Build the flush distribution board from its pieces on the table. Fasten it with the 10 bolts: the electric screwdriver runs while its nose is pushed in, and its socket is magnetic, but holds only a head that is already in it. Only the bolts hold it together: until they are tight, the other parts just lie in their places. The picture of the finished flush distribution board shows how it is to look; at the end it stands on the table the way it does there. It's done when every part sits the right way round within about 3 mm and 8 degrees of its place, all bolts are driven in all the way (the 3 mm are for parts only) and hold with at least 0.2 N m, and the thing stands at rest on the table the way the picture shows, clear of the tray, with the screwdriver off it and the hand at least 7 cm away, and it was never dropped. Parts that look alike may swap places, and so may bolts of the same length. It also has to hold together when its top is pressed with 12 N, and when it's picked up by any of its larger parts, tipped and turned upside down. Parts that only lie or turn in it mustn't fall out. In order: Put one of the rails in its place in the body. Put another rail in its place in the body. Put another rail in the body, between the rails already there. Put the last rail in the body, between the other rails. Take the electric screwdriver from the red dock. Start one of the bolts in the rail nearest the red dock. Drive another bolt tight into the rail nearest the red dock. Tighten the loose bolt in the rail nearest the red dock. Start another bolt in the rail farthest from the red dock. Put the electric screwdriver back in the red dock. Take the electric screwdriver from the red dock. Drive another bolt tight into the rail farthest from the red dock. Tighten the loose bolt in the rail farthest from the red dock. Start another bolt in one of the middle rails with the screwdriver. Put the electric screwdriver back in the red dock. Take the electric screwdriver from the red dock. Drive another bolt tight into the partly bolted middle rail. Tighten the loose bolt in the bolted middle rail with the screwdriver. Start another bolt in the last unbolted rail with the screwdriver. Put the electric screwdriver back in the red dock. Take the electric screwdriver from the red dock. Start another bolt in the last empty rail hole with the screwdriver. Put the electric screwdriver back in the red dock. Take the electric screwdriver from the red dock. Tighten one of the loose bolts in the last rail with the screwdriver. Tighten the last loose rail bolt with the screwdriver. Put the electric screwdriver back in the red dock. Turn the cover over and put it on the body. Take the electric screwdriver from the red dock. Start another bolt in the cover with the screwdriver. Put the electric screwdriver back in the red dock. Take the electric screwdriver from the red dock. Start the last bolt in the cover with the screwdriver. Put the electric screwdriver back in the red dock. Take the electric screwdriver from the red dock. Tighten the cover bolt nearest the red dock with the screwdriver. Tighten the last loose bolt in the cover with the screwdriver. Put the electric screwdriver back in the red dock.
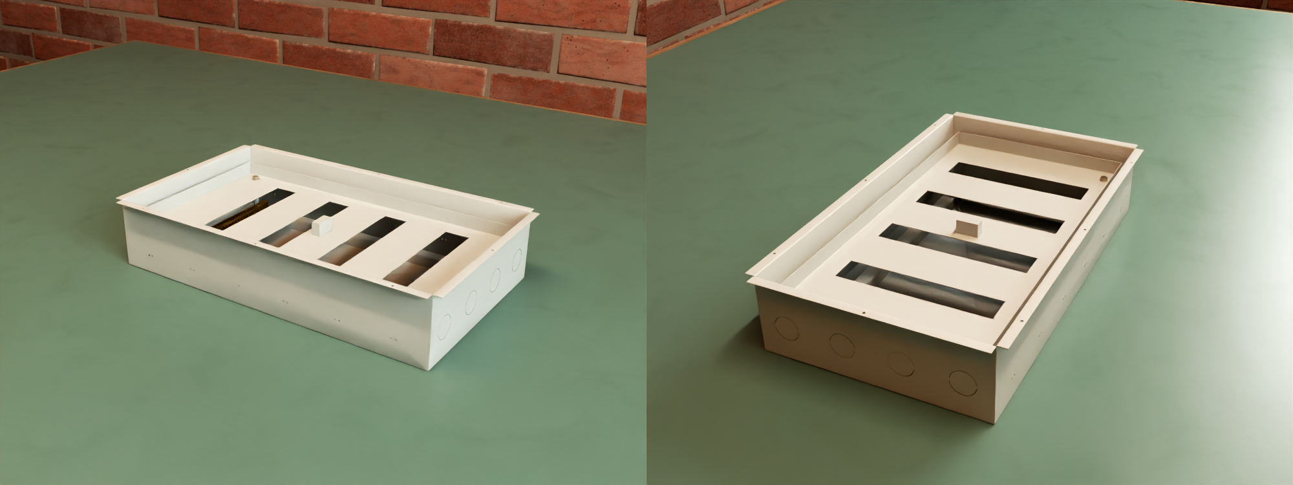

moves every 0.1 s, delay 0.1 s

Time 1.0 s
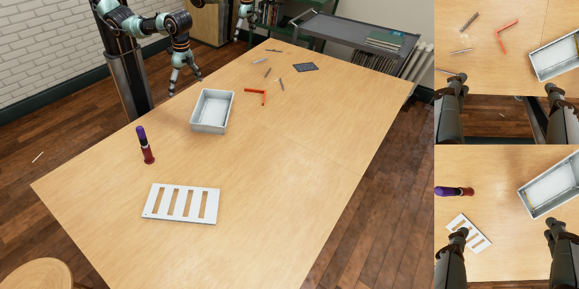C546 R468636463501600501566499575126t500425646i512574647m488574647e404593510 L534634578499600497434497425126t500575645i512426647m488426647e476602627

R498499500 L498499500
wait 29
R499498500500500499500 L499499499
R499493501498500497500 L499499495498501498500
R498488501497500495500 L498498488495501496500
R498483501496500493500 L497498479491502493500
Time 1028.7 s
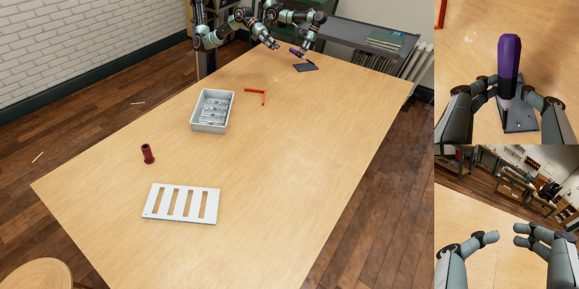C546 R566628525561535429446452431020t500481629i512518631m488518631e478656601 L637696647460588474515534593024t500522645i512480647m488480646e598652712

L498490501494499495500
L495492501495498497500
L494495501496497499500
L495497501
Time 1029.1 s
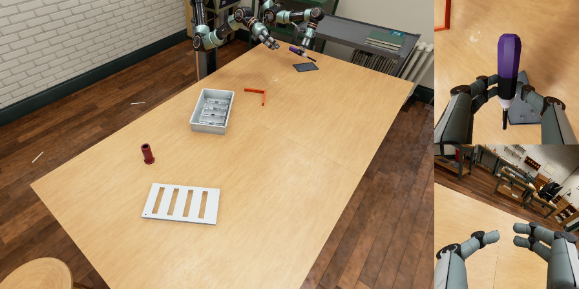C546 R566628525561535429446452431020t500481629i512518631m488518631e478656601 L636692647466588467515540590024t500522645i512480647m488480646e595657716

hold
hold
hold
hold
hold
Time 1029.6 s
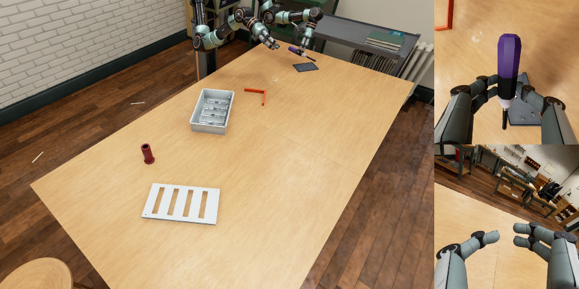C546 R566628525561535429446452431020t500481629i512518631m488518631e478656601 L635692647467588465514541590024t500522645i512480647m488480646e594659717

hold
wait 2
B500497500
B500492500
B500485500
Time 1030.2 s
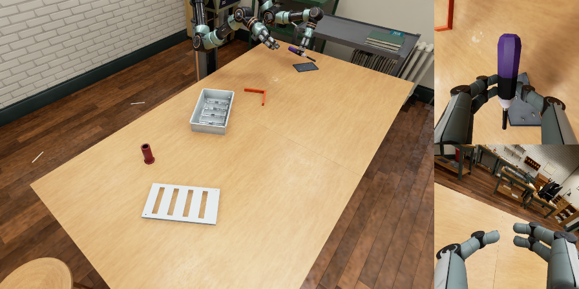C546 R566628525560535429447452431020t500481629i512518631m488518631e478656601 L635693647466587465514541590024t500522645i512480647m488480646e593659717

B500478500
B500471500
B500465500
B500459499
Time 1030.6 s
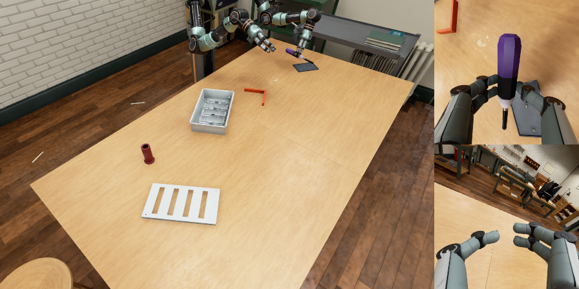C546 R559628517560535429446452431020t500481629i512518631m488518631e472656594 L628692639466587465514541590024t500522645i512480647m488480646e588659710

B500453499
B500450500
B501444500
B501439500
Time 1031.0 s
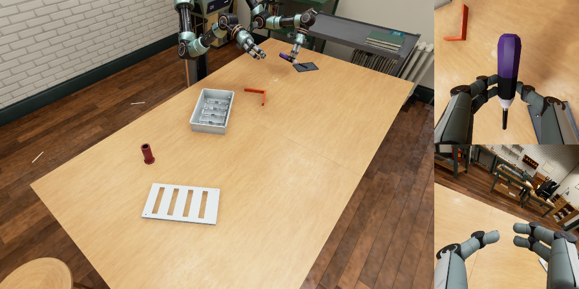C546 R545628500560535429446452431020t500481629i512518631m488518631e459656579 L614692622466588465514541590024t500522645i512480647m488480646e575659695

B500436499
B500434499
B500431499
Lm500517493 B500430500
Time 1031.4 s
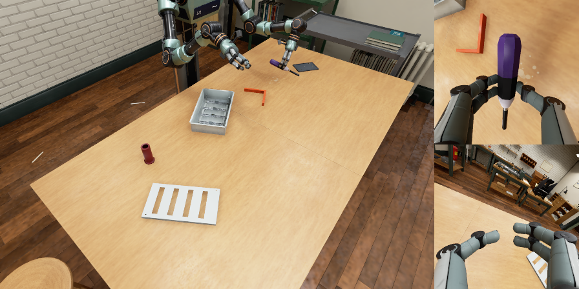C546 R526628478560535428446452431020t500481629i512518631m488518631e441656558 L595692600466588465514541590024t500522645i512480647m488480646e557659673

B500429500
B500430499
B500430499
B501431500
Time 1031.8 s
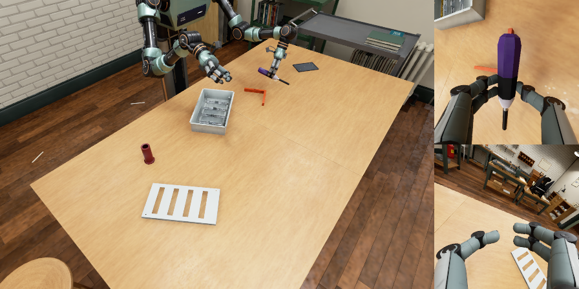C546 R505628454560535428446452431020t500481629i512518631m488518631e420656534 L575692575466588465515541590024t500522645i512480646m488480646e536659649

B501431500
B500435499
B500437499
B500441500
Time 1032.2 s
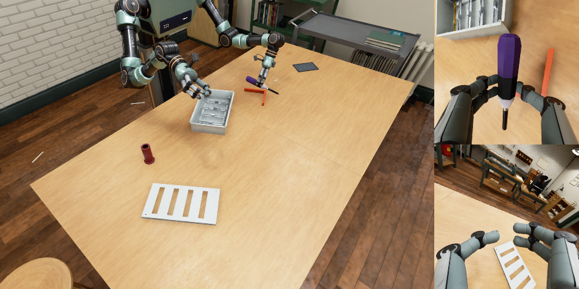C546 R485629430560535428446452431020t500481629i512518631m488518631e400656511 L555692552466588466515541590024t500522645i512480646m488480646e516659625

B500443500
B500449500
B500453499
B500460499
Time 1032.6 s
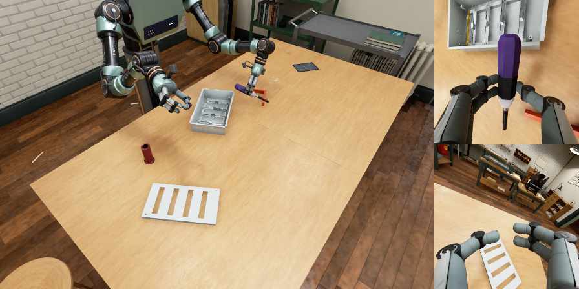C546 R470628412560535428446452431020t500481629i512518631m488518631e384656492 L539692534466588466515541590024t500522645i512480646m488480646e500659606

B501465500
B501472500
B500479500
B500484500
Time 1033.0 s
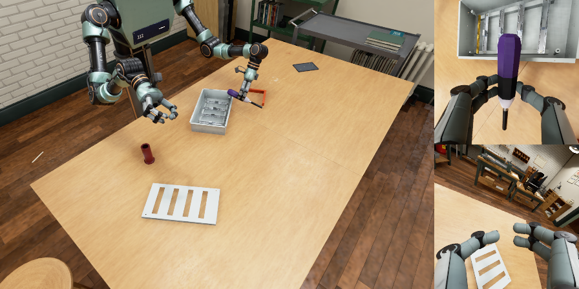C546 R460629401560535428446452431020t500481629i512518631m488518631e374656480 L530692523466588466515541590024t500522645i512480646m488480646e490658594

B500491500
hold
hold
hold
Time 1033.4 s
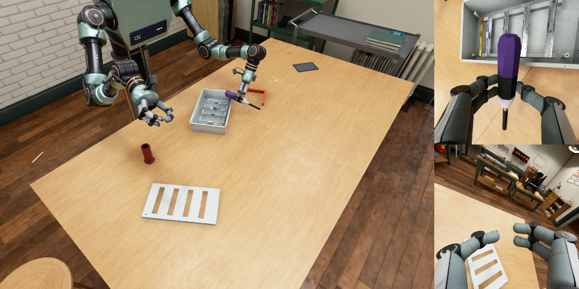C546 R458628399560535428446452431020t500481629i512518631m488518631e371656476 L528692520466588466515541590024t500522645i512480646m488480646e487659591

hold
hold
hold
hold
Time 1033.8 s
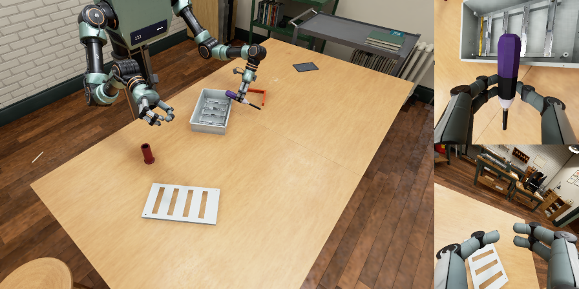C546 R458628399560535428446452431020t500481629i512518631m488518631e371656476 L528692521466588466515541590024t500522645i512480646m488480646e487659591

hold
hold
hold
hold
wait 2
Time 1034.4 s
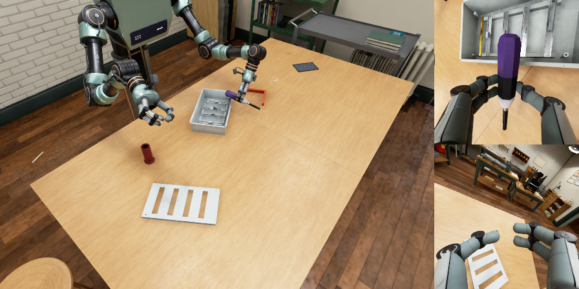C546 R458628399560535428446452431020t500481629i512518631m488518631e371656476 L528692521466588466515541590024t500522645i512480646m488480646e487659591

hold
hold
hold
hold
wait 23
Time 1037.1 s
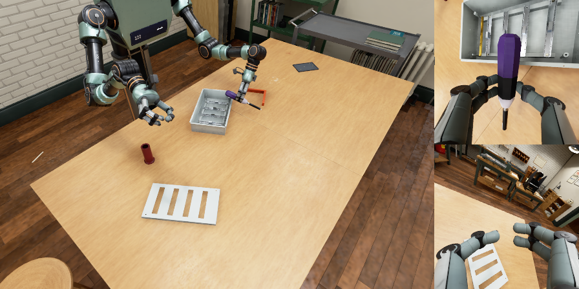C546 R458628399560535428446452431020t500481629i512518631m488518631e371656476 L528692521466588466515541590024t500522645i512480646m488480646e487659591

hold
hold
hold
hold
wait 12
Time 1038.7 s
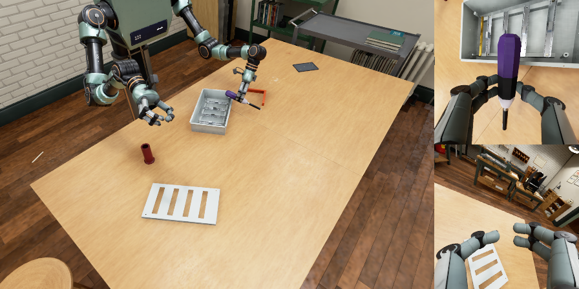C546 R458628399560535428446452431020t500481629i512518631m488518631e371656476 L528692521466588466515541590024t500522645i512480646m488480646e487659591

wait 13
L497497500499499501500
L494494498498497503500
L488490496497494507500
L483486494496491511500
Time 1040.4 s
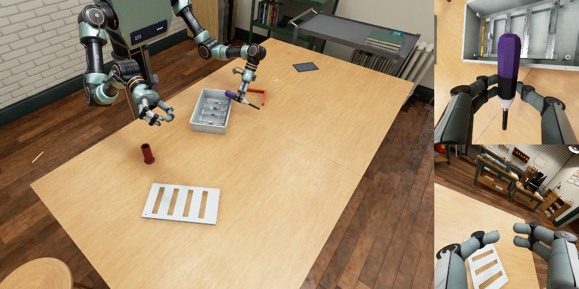C546 R458628399560535428446452431020t500481629i512518631m488518631e371656476 L527692520465586464512543590024t500522645i512480646m488480646e487659591

L477481493495489514500t500477491
L472477494494488516500
L468476498494487518500
L467476502495488519500
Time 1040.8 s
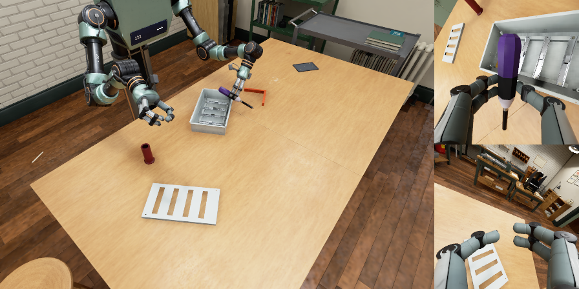C546 R458628399560535428446452431020t500481629i512518631m488518631e371656476 L517684516456575452489549587024t500522646i512480646m488480646e483663594

L465477507495490521500t500477490m500516494
L464478511496491522500
L465481514497493523500i500519493
L466483516498494523500
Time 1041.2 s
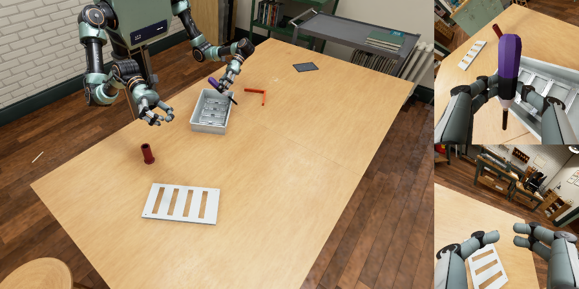C546 R458628399560535428446452431020t500481629i512518631m488518631e371656476 L501674518445557439460546579024t500522646i512481646m488481646e477669603

L469487516499496523500
L474490516500497523500
L478493516501498524500
L481496515501498524500
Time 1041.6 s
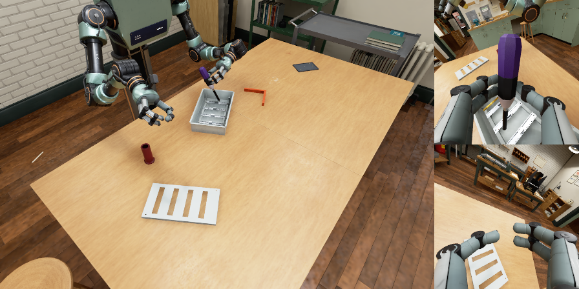C546 R458628399560535428446452431020t500481629i512518631m488518631e371656476 L488668525433534434441529575024t500522646i512481646m488481646e470674614

L487502512502498521500
L491508510502499517500
L494516507501500512500
L497524504500500508500
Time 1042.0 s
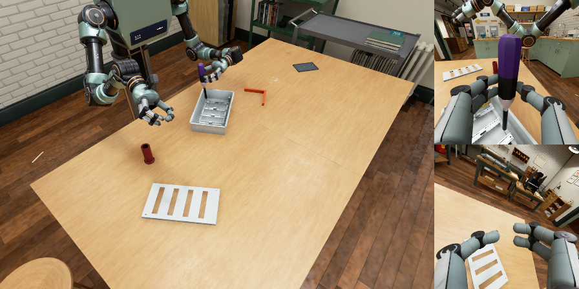C546 R458628399560535428446452431020t500481629i512518631m488518631e371656476 L481668530428514433433507574024t500522646i512481646m488481646e465677622

L499525502
L499522502500500501500
L499515501
L499508501
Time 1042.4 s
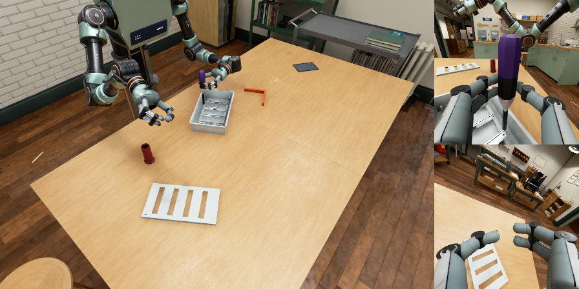C546 R458628399560535428446452431020t500481629i512518631m488518631e371656476 L481679531427508432432501574024t500522646i512481646m488481646e462677623

hold
L500500501
hold
hold
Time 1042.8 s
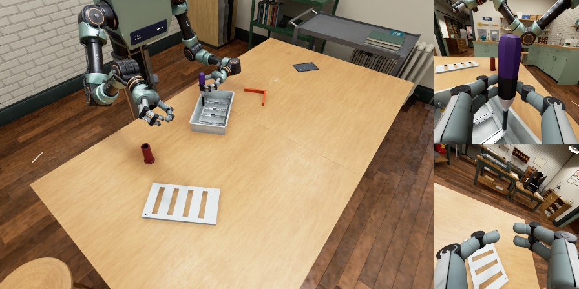C546 R458628399560535428446452431020t500481629i512518631m488518631e371656476 L481681531427509433432501574024t500522646i512481646m488481646e462677622

hold
hold
hold
hold
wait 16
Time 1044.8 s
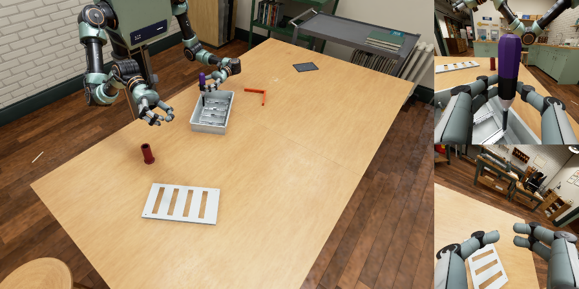C546 R458628399560535428446452431020t500481629i512518631m488518631e371656476 L481681531427509433432501574024t500522646i512481646m488481646e462677622

hold
hold
hold
hold
Li500518493
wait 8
L499499501
L499500500
L500502500
